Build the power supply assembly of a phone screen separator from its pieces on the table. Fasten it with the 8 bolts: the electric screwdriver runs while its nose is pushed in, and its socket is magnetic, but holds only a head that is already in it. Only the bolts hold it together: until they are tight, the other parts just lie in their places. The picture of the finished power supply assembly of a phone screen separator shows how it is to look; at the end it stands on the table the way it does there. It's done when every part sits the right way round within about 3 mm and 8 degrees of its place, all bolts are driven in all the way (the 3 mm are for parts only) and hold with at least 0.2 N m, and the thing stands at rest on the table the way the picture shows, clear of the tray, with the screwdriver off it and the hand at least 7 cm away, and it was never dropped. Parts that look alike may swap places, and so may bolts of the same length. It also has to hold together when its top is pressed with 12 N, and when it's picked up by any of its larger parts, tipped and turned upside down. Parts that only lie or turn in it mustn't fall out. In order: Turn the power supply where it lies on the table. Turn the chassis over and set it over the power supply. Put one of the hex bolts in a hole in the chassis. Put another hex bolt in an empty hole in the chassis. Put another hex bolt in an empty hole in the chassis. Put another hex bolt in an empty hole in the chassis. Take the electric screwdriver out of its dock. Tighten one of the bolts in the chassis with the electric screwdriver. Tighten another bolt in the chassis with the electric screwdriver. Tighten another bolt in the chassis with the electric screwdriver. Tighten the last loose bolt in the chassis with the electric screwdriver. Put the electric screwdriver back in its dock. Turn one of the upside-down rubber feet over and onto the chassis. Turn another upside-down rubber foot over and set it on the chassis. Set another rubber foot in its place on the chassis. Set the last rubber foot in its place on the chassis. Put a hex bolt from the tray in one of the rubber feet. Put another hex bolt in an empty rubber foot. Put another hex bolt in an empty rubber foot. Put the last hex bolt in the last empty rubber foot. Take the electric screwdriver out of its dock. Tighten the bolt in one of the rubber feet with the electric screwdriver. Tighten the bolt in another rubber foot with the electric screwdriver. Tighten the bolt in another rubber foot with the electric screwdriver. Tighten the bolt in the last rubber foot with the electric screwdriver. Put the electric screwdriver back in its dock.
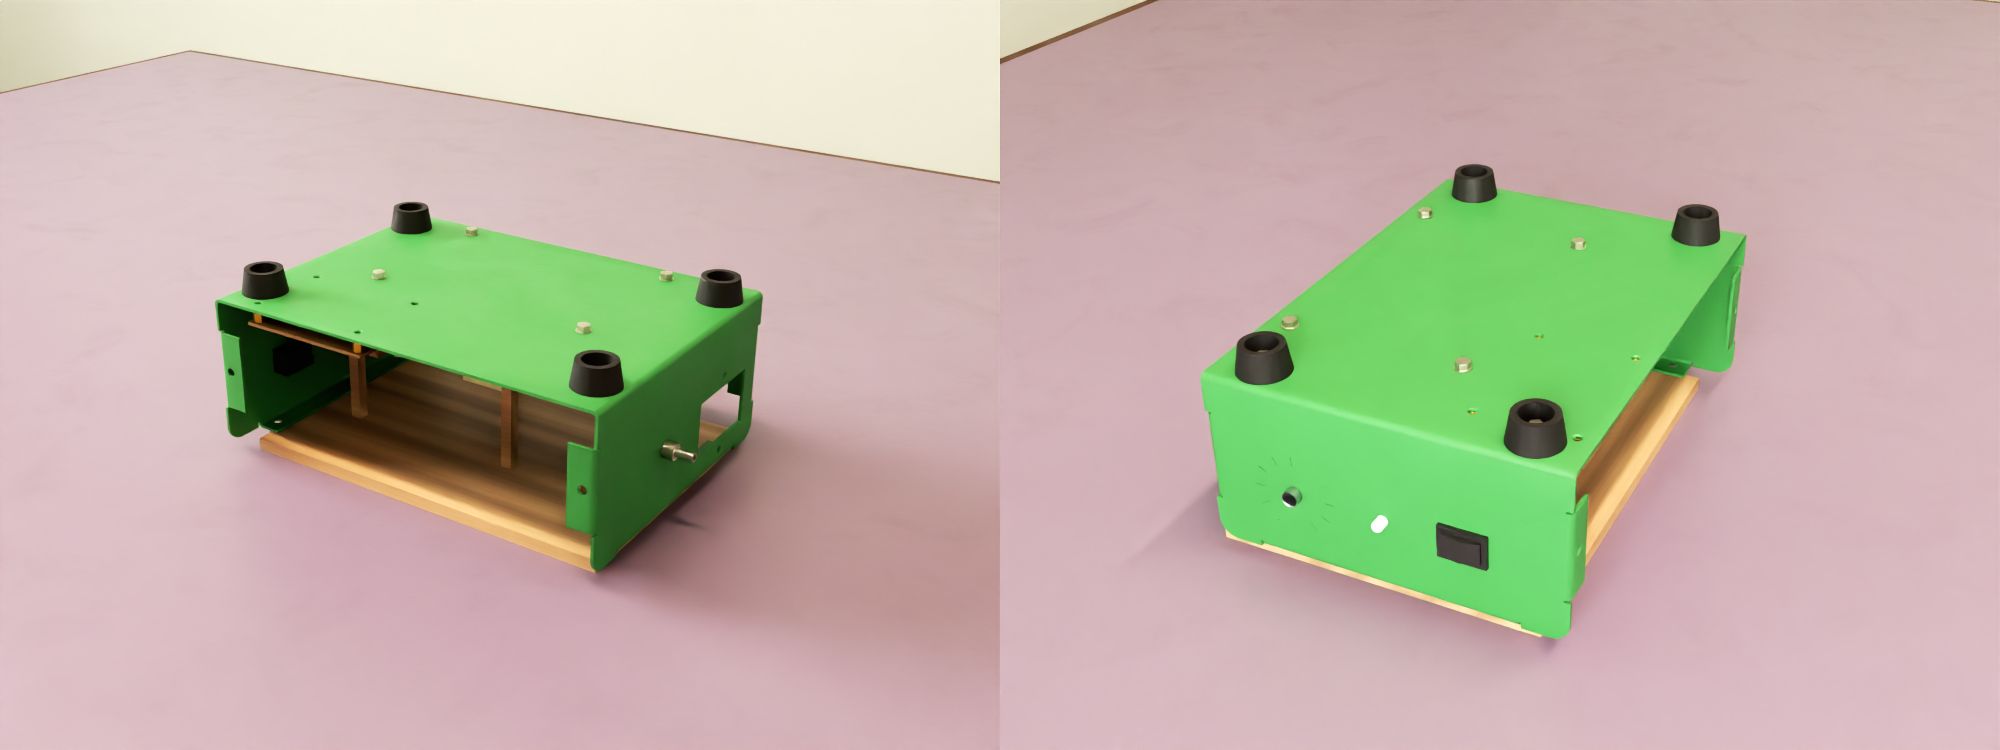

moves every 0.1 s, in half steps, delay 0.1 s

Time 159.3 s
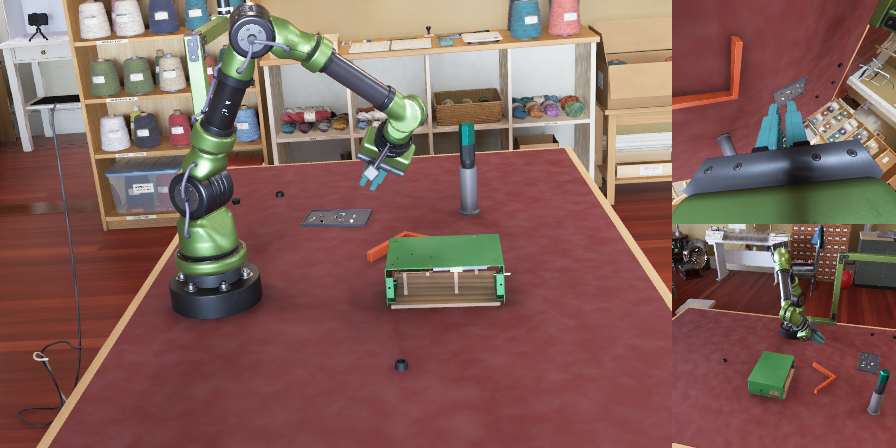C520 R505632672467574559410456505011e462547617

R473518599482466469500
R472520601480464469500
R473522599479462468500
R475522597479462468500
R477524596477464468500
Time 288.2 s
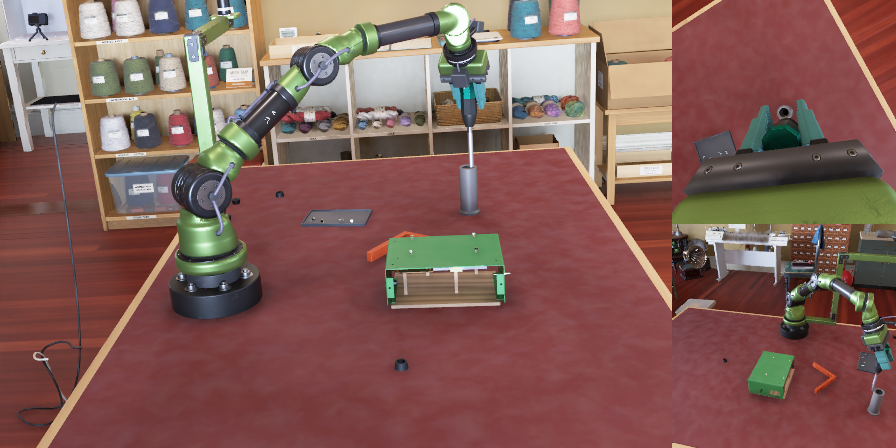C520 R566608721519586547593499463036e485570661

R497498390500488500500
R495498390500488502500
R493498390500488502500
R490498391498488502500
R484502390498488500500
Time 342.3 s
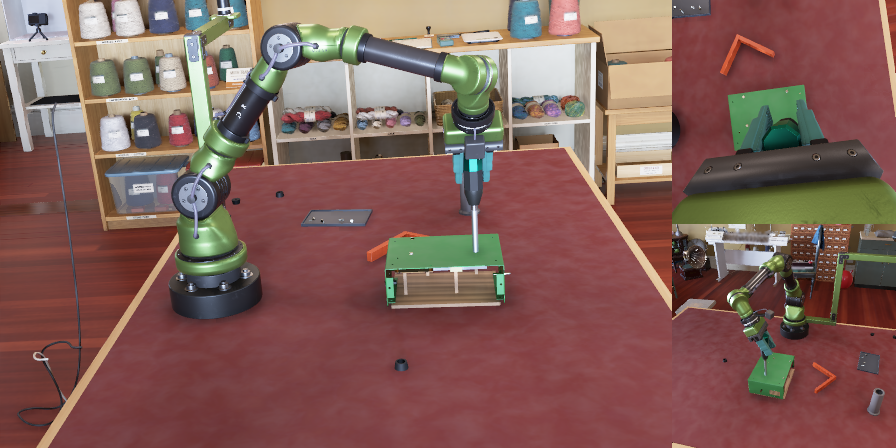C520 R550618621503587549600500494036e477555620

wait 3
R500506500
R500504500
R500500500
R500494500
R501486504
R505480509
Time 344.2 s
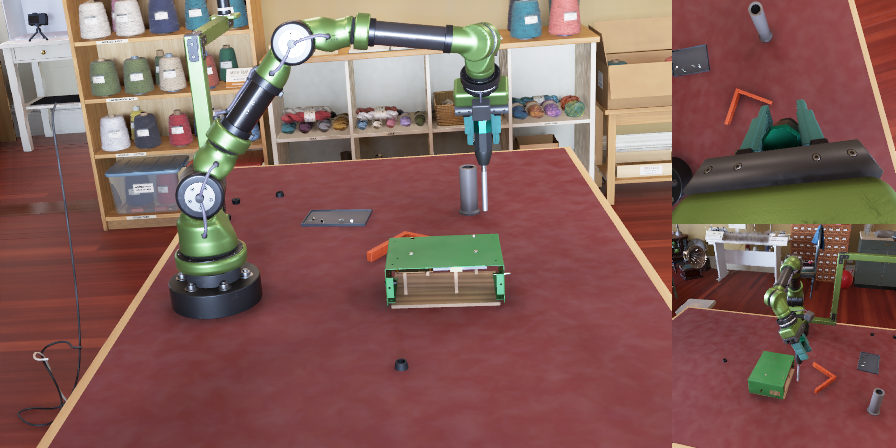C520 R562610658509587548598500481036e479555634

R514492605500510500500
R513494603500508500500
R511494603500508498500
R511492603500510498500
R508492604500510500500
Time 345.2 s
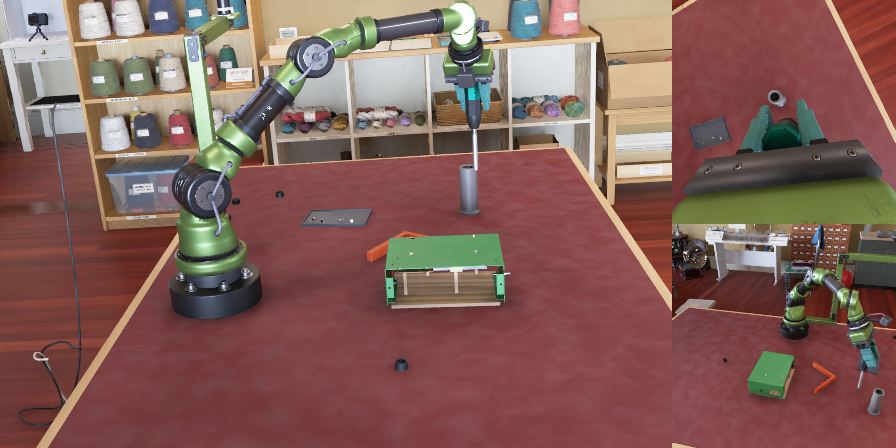C520 R566607714518587546593499464036e484567659

R496514566500506500500
R495528546
R497548522
R499562508500502500500
R500570500
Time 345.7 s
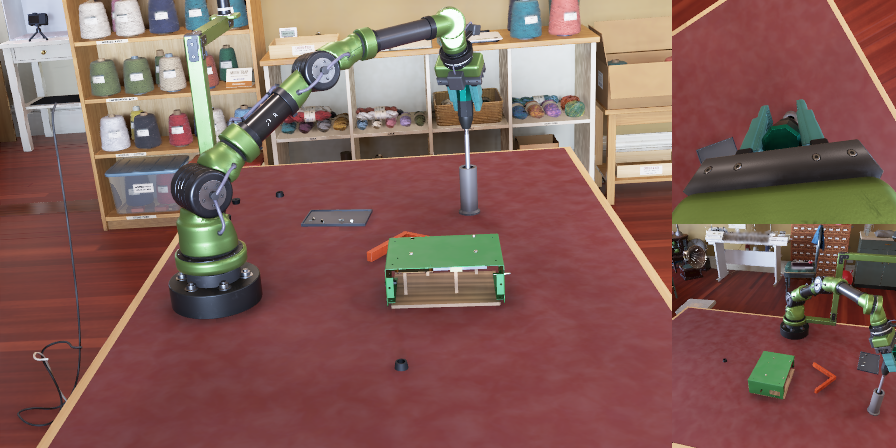C520 R565613730520586546592499460036e485574667

R500570498
R500562498
R500550498
R500536498
R500526500
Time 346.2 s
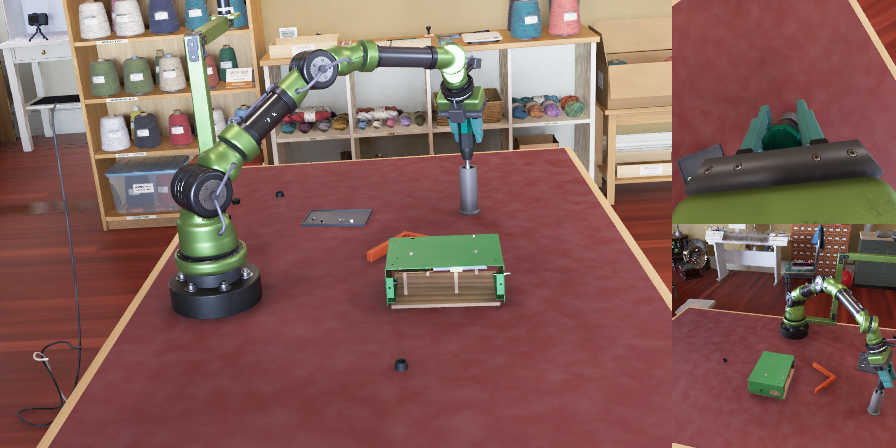C520 R565631730521586546592499460036e484574667

R500516500
R500512500
R500508500
R500506500
hold
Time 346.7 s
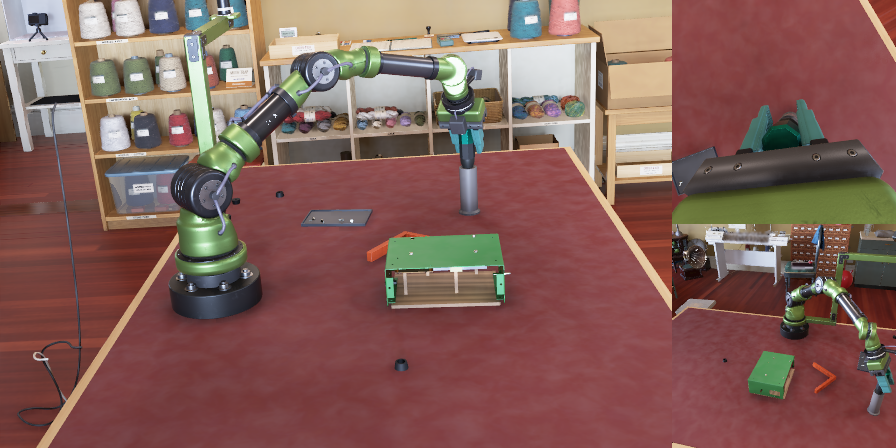C520 R565636730521586546592499460036e485575668

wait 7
R500500500500500500514
R500500500500500500512
hold
hold
hold
hold
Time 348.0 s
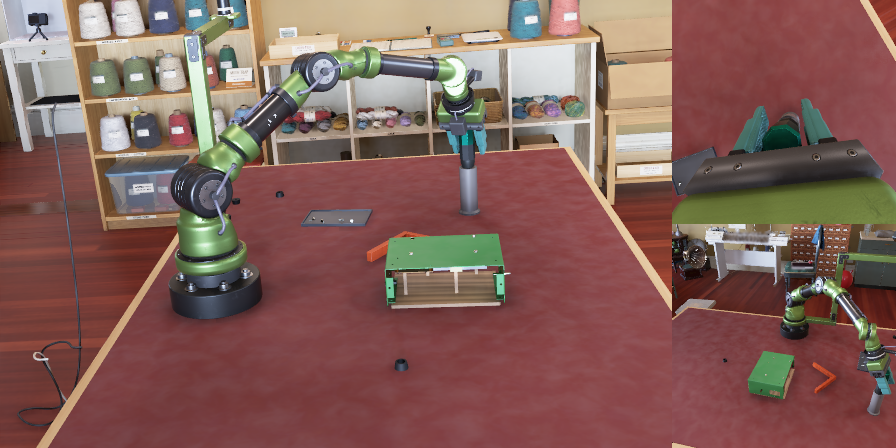C520 R565636730521586546592499460048e485575668

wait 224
R500494500
R500484500
R500466500
R500450500
R500434500500498500500
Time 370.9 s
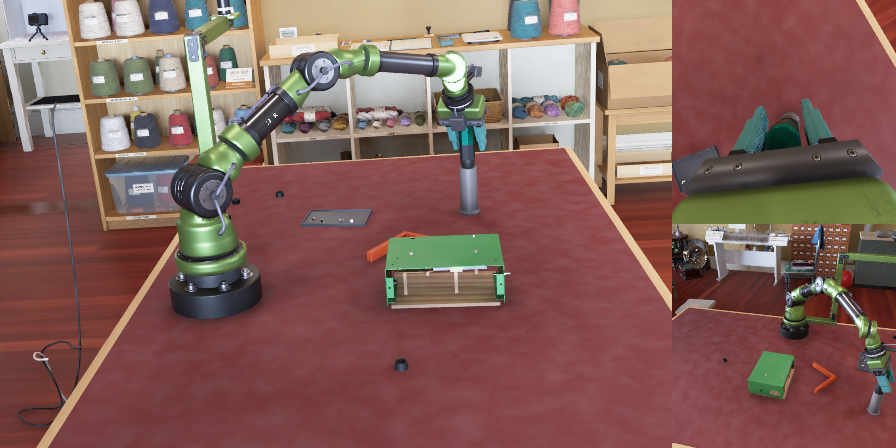C520 R565633730521586546592499460048e485574667

R496428501500496498503
R485438504497488495500
R470458512493476491497
R455484517490464486500
R444506522488454484492
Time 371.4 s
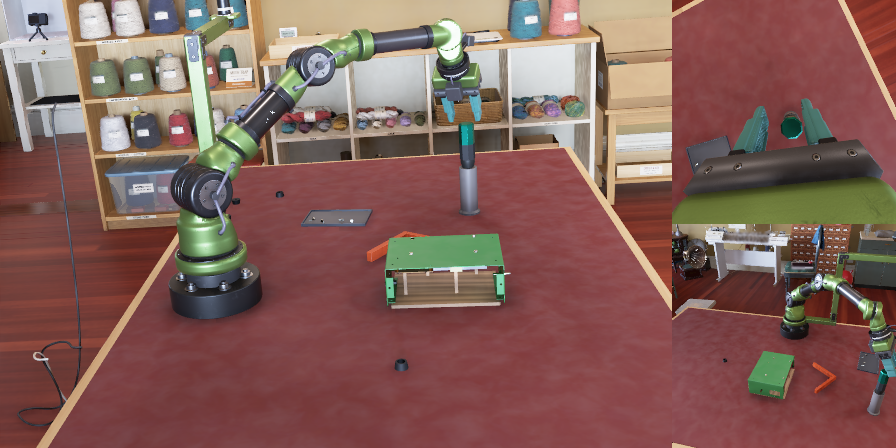C520 R562617731520587546595495469051e483571667

R438518523487450482500
R434520522487448480497
R432522522487446480500
R434522520489446480500
R432522520489446482500
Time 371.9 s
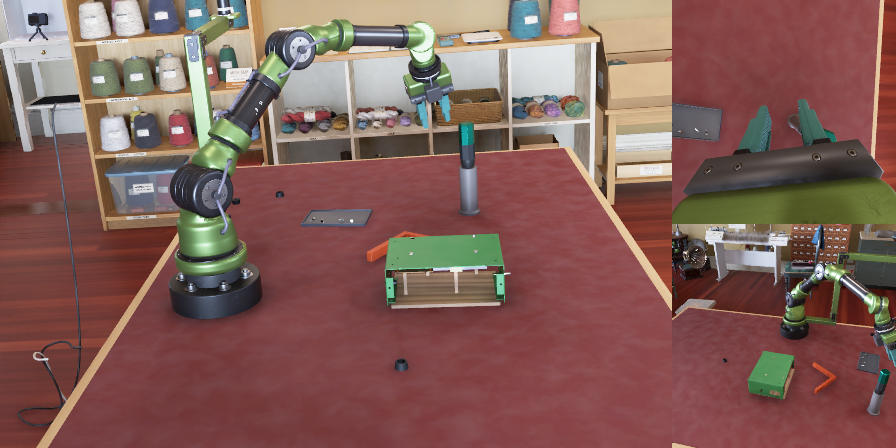C520 R545621737515589543596476515040e474563667

R433522518489446482496
R433522516489446482500
R431520516491444482500
R431520516491444482500
R431522514493446483496
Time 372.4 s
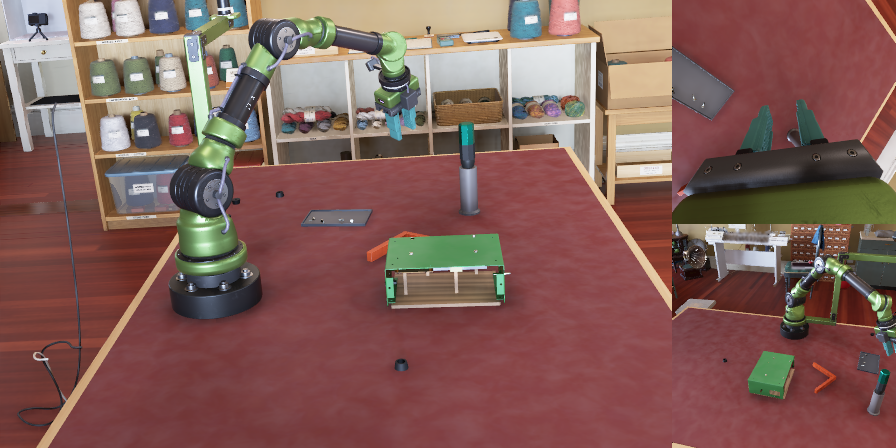C520 R527626741510591541571465561036e467557665

R429522513492446485500
R429522513492444485500
R431522514494444485500
R431522512494444485500
R432522510494444485500
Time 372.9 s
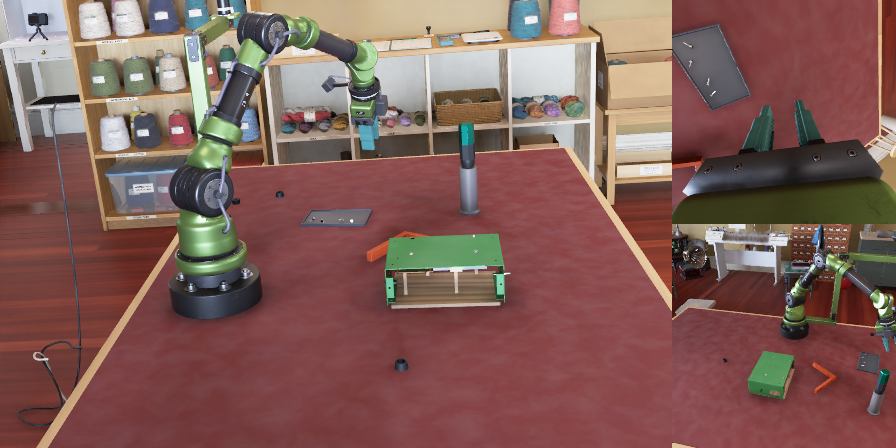C520 R508632745504592538525462589032e463554664

R432520510496444485500e497496495
R434520508496444485500
R434520506496444485500
R432520506498444486500
R433520504498444486500
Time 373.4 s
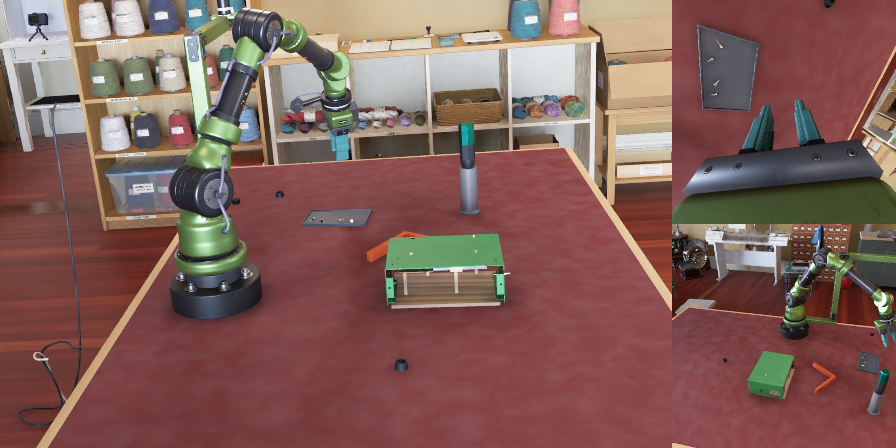C520 R490638747498594535471466590032e461552663

R435520502498444488500
R435520502500444488500
R435520500500444488500
R433518500500442488500
R434520498502442488500
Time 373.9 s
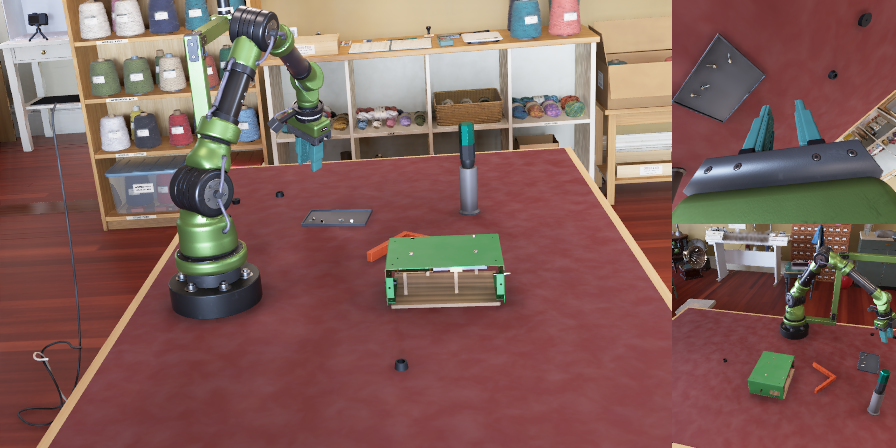C520 R473643748493595532427474563032e459552663

R434522496502444488500
R434522496502444490500
R434520498503442490500
R434520496503442490500
R434518494506444489500
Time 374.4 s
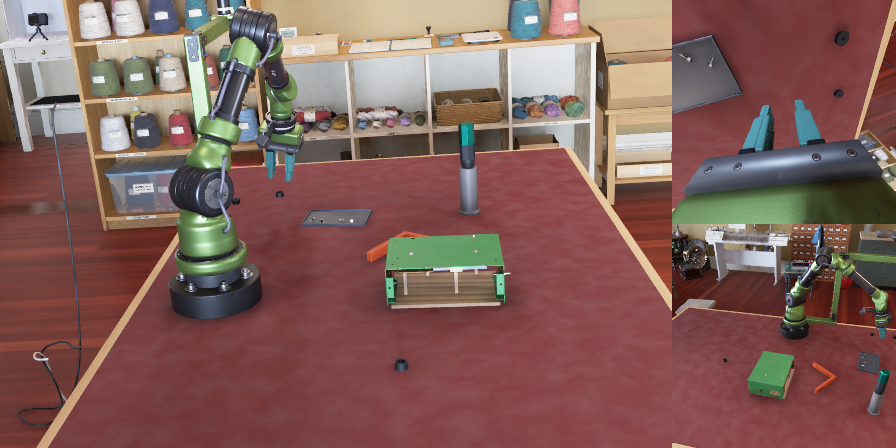C520 R455649747487595528403482515032e459553665

R434518494505444491500
R434518492505444491500
R435520490505442491500
R435520488507442491500
R437520488507446493500
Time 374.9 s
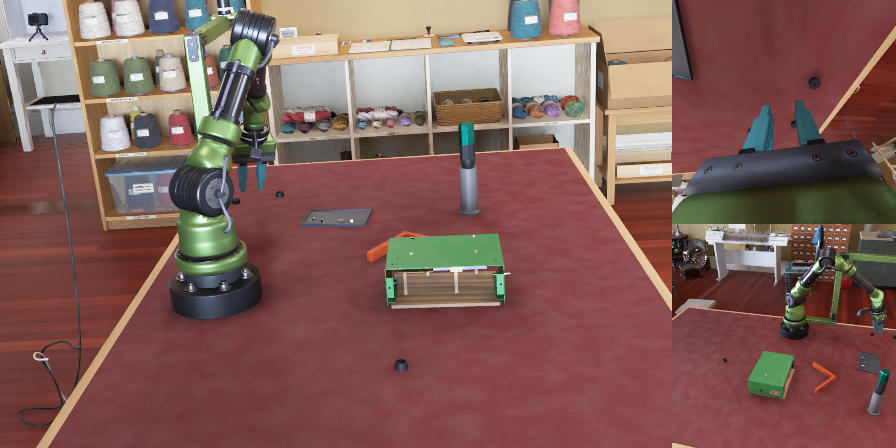C520 R437654745482595525408493463032e458554668

R443524489507452495500
R457524493505462495500
R470522495505474497500
R486520498502486498500
R496516499
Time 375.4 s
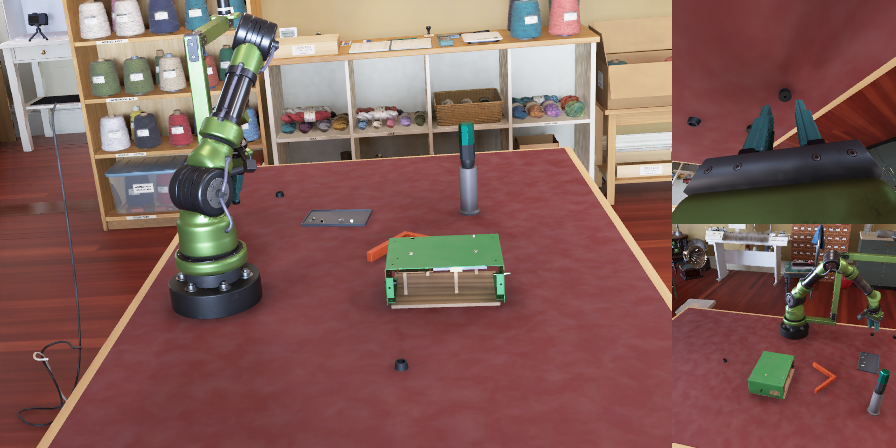C520 R424660743478595522429500430032e458557673

hold
R500502500500500500500
hold
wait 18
R500502500
R500504498
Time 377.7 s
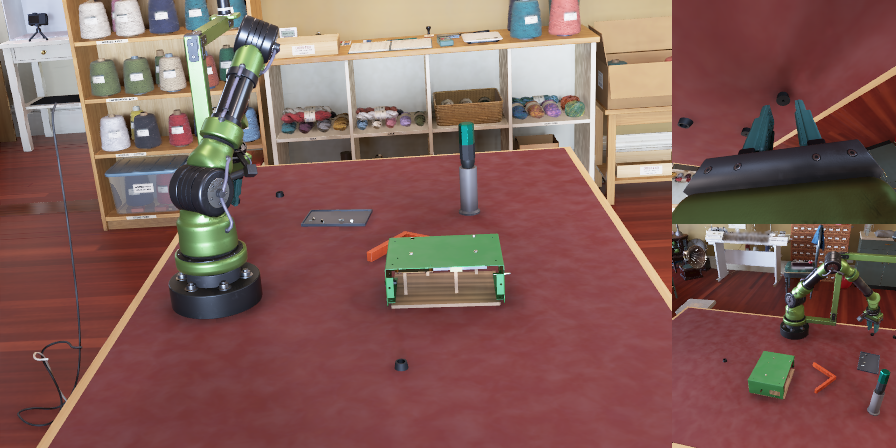C520 R423662743478595522431501428032e459558674

R502512498
R502520498
R502524498e513516510
R503524496
R502520498
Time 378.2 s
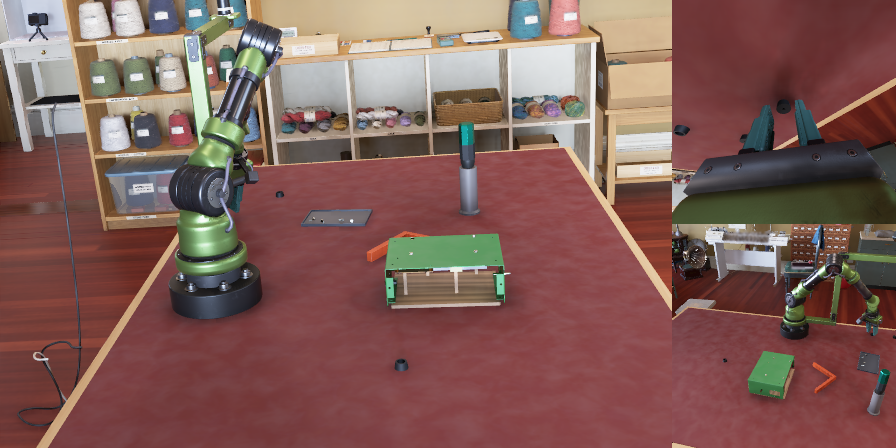C520 R424666742478595522431501428032e460560676

R500514500
R500510500
R502506500
hold
hold
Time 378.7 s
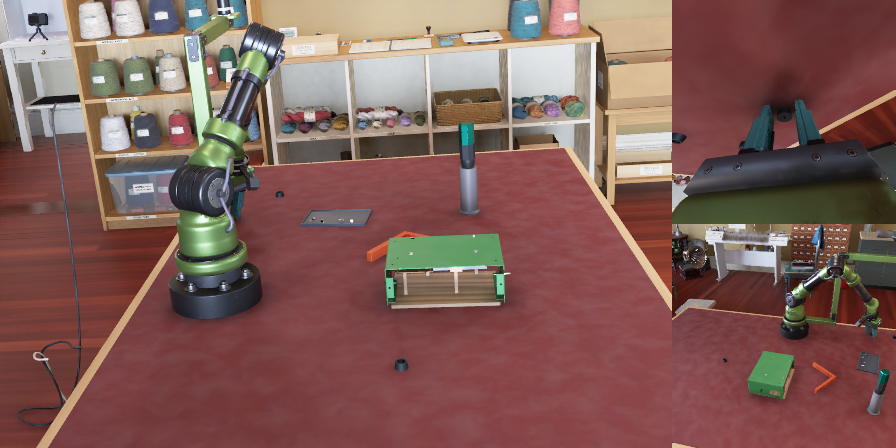C520 R424669742478595522431501428032e461562677

hold
hold
hold
hold
R500500500500500500468
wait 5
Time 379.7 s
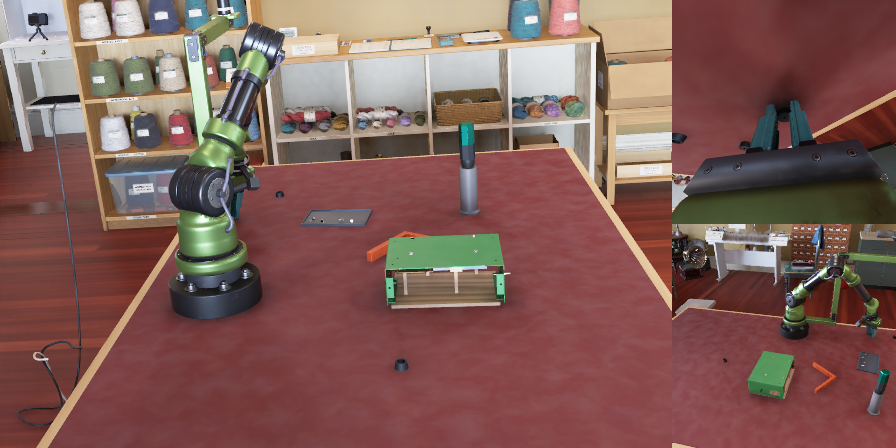C520 R424669742478595522431501428020e461562677

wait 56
R498494500
R500486500
R505472495498500500500
R512462486496500497500
R527462468491500495500
R544468450485502492500
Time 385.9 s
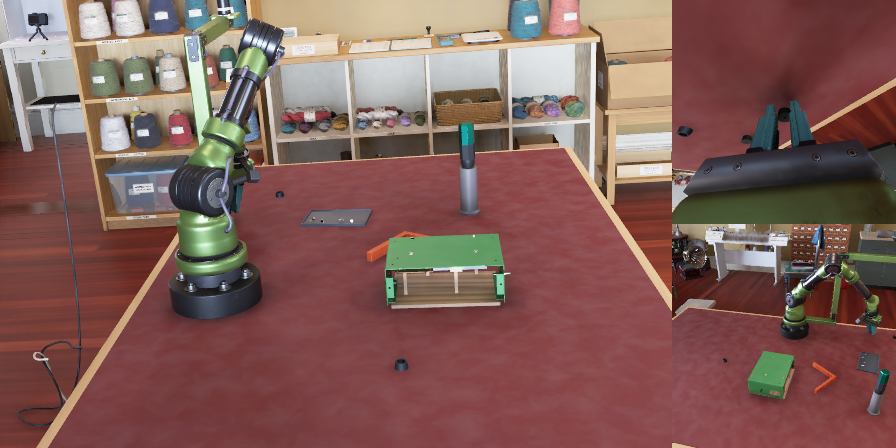C520 R425664741479595521431501428020e461559674

R563478433482502487500
R575486420478502485500
R578490415476502484500
R576490414476502482500
R578490413476504482500
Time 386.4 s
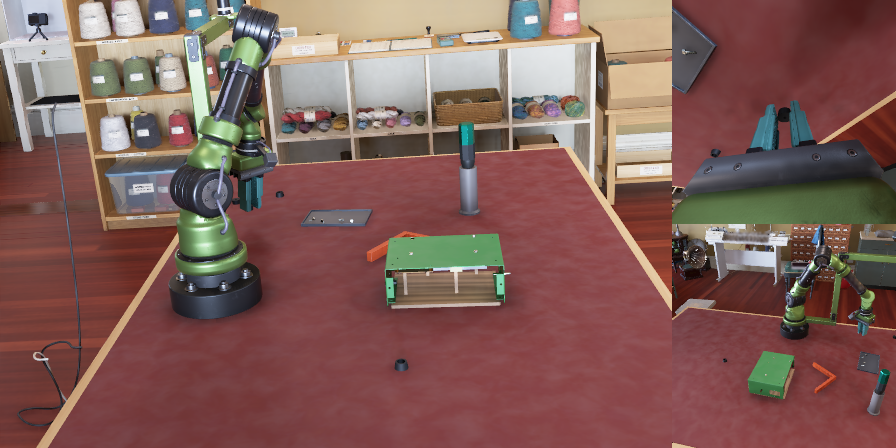C520 R442658723490599505429497429020e460551661

R580488411476504482500
R582484413476502482500
R580482415476502482500
R580484415476504482500
R582484415477504480500
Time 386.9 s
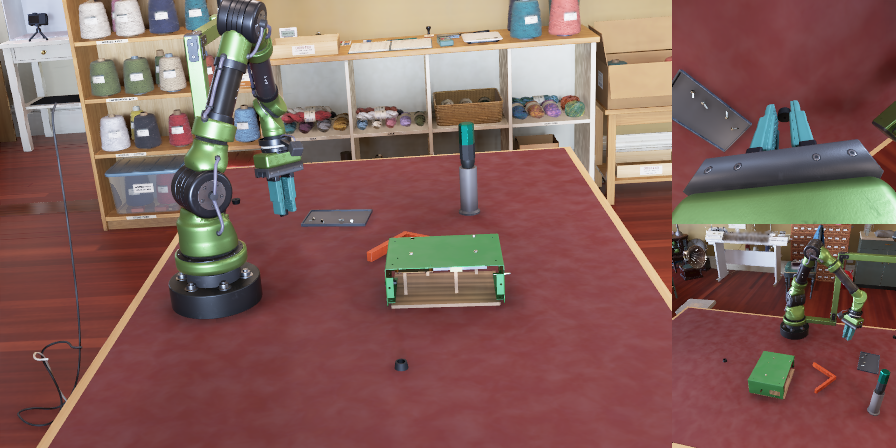C520 R463654700506599485427494432020e455545651

R582484415477502480500
R582486415477502480500
R580484413477502480500
R576482414479502481500
R578480415479502481500
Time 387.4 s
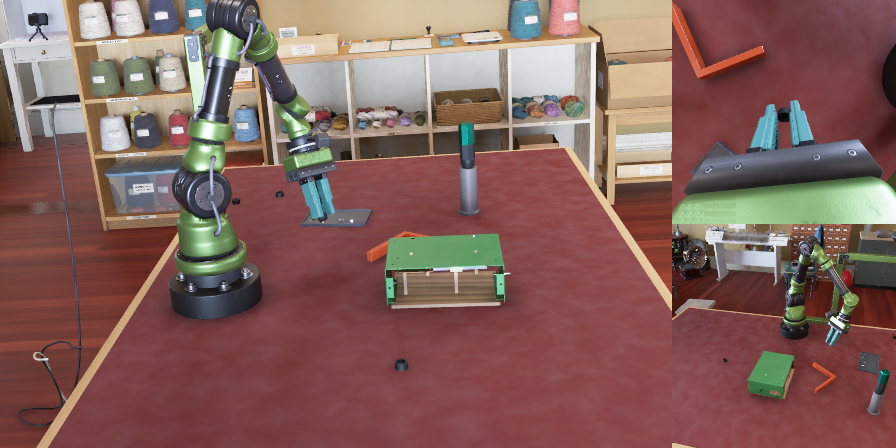C520 R484650678522591465424494436020e452543646

R580480415477502480500
R582480415477502480500
R582482415479502481500
R582484413479502479500
R580484413479500479500
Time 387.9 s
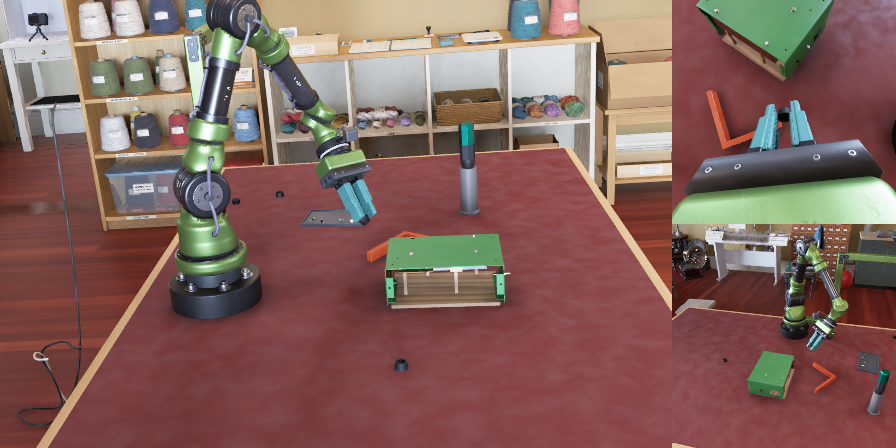C520 R505645655535578448421495439020e453543643

R580484415479500479500
R581484417479500481500
R579484419479500481500
R573484422479500479500
R563494433483500481500
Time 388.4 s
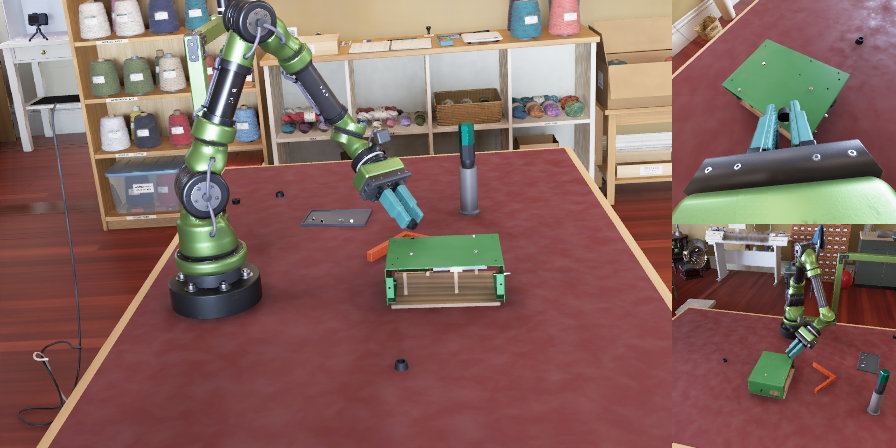C520 R527641633547559435420497440020e461546642

R553508445486500486500e545522497
R533520467
R517526484497500495500
R507524495
R502520500
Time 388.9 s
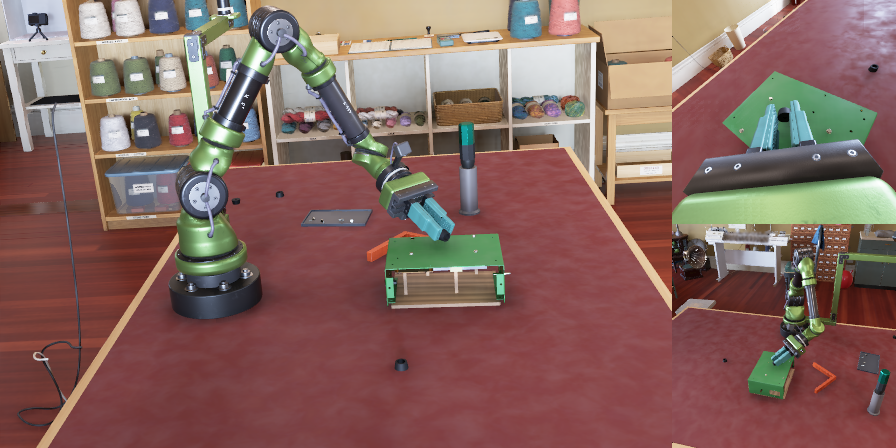C520 R538643620552547429419500441020e471551642

R500514502
R498508500
hold
hold
hold
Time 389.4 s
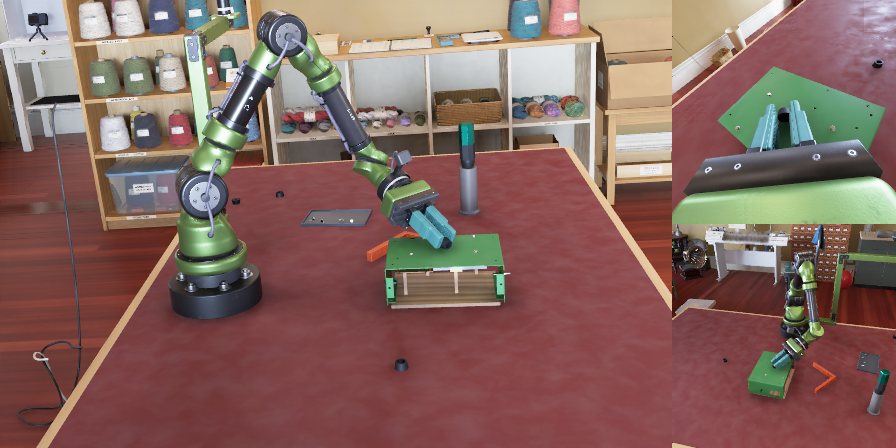C520 R538646620553546429419500441020e473552643

hold
hold
hold
hold
R498502500500500502514
R498502500500500502511
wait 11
R500500500502500502500
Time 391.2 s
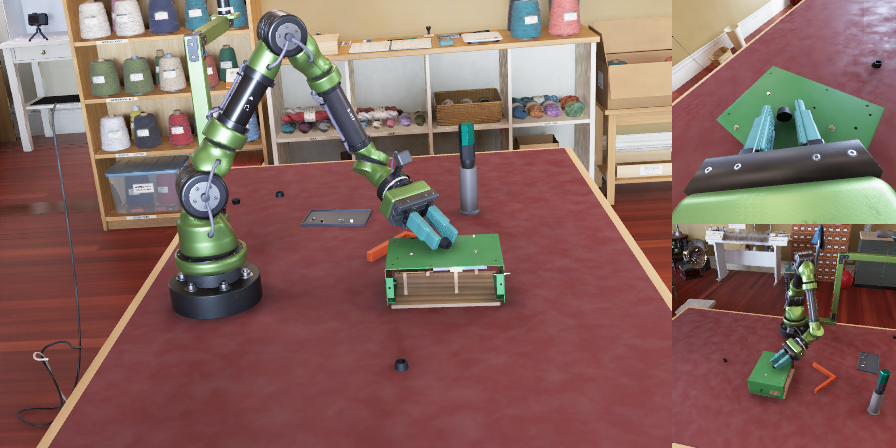C520 R538646620552547429419500441031e473552643

R500500498507500505500
R502500498517500511500
R503500496528500518500
R501500496536500528500
R501498496544500533500
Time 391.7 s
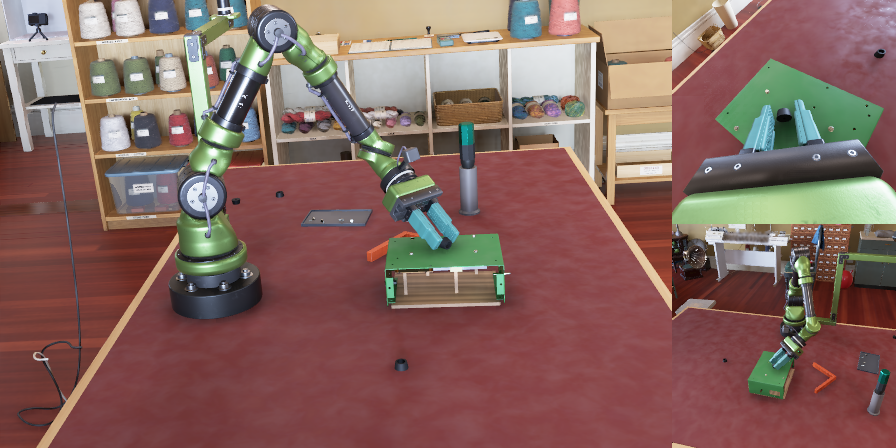C520 R538646620546562437419500441031e469549639

R502498498547500534500
R502500500549500534500
R502502500549500534500
R502504498549500536500
R500506500551498536500
